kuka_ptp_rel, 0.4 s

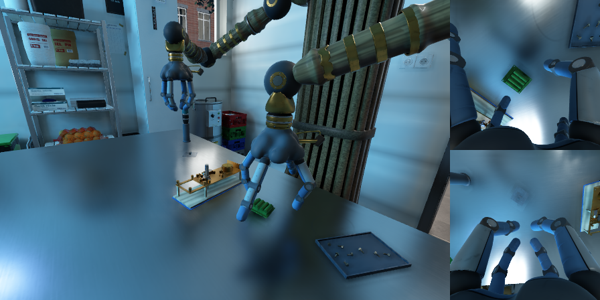R joints 72 62 -95 118 63 -99 7, 561 -335 239, 0 0 -100, 78 62 0, 40, tips 0 -29 179, 30 0 179, 0 30 179, -30 1 179. L joints 51 70 -120 106 61 -68 -8, 558 210 65, 0 0 -100, -27 96 0, 110, tips 0 65 179, 146 0 158, 0 -65 179, -145 0 159. Torso joints 472. Base. Camera 945 519 345, -57 -76 -32, -80 60 1

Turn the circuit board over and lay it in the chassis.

R: GRIP(40.1)
L: PTP_REL {A1 -1.26, A2 0.02, A3 1.21, A4 -1.25, A5 0.99, A6 -0.42, A7 -0.53}
L: GRIP(91.1)
L: SET_thumb({thumb_x 0.0, thumb_y -12.0, thumb_z -2.2})
L: SET_index({index_x -2.8, index_y 0.0, index_z 2.2})
L: SET_middle({middle_x 0.0, middle_y 14.9, middle_z -1.9})
L: SET_ring({ring_x 2.0, ring_y 0.0, ring_z 0.7})
